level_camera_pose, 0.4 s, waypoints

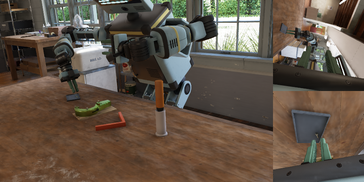R -401 459 1572, 33 86 -39, 77 -1 64, 12. L -146 161 1164, -70 0 72, 0 -100 0, 38. Base. Camera 1264, -2 30 95, 100 7 0
R400615643533586461577499564012 L464540541430500572500400500038 B500500500

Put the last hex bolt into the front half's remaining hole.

R400621642532586460578499562012 L463540541430500572500400500038
